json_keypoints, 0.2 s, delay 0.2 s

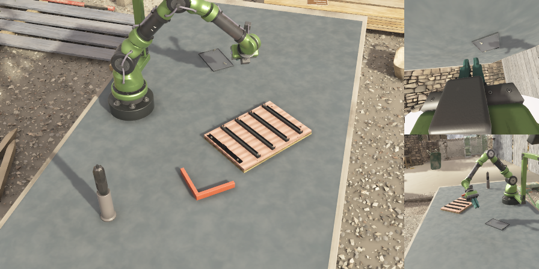R 348 280 110, -30 66 -69, -91 -42 0, 10. Camera 716 -1380 1203, -23 71 -66, 96 29 -2
{"arm": {"points": [384.0, 200.2, 192.8, 361.4, 285.9, 110.4, 333.9, 273.2, 110.4]}}

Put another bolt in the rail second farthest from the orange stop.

{"arm": {"points": [341.8, 299.3, 196.7, 316.7, 339.0, 85.3, 297.9, 315.9, 85.3]}}
